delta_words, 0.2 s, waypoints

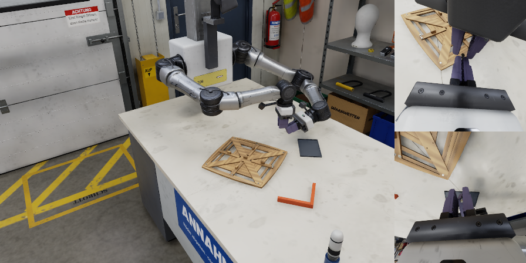R 350 762 1320, 0 100 0, -5 0 100, 13. L 381 793 1326, -90 39 -21, -22 0 97, 2. Base. Camera 896, -3 51 86, 100 6 0

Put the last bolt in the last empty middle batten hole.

R close 13 L close 1 B500500500
